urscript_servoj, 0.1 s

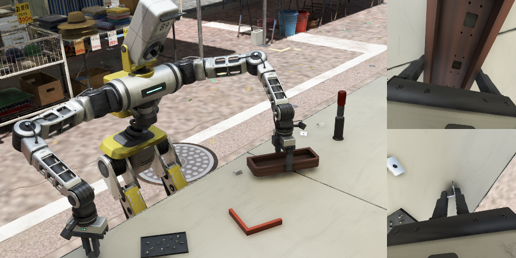R joints 101 80 -124 89 -87 67 64, 387 -495 29, 0 0 -100, -82 -57 0, 17. L joints 100 46 -124 82 -78 65 91, 503 306 45, 0 0 -100, 86 -51 0, 99. Torso joints 350. Base. Camera 1399 -932 930, -68 59 -43, 68 73 -6
servoj([1.7711, 1.3967, -2.1620, 1.5554, -1.5261, 1.1780, 1.1084]) # right
rq_move(215) # right
servoj([1.7525, 0.8019, -2.1698, 1.4303, -1.3656, 1.1326, 1.5811]) # left
rq_move(24) # left
set_torso([0.350])
set_base([0.000, 0.000, 0.0000])

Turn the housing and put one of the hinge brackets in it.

rq_move(224) # right
servoj([1.7272, 0.7950, -2.1726, 1.4194, -1.3739, 1.1102, 1.5921]) # left
rq_move(49) # left
set_base([0.000, 0.000, -0.0002])
